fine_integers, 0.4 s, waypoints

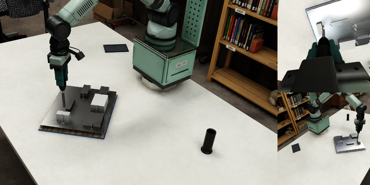R 575 29 982, 0 1 -100, -75 -66 -1, 33. Camera 1040 1032 1687, -54 -62 -57, -78 62 7
57459,2870,98209,-28536,12967,25,3301

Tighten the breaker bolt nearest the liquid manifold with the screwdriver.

57116,2520,94613,-27714,14735,-31,0
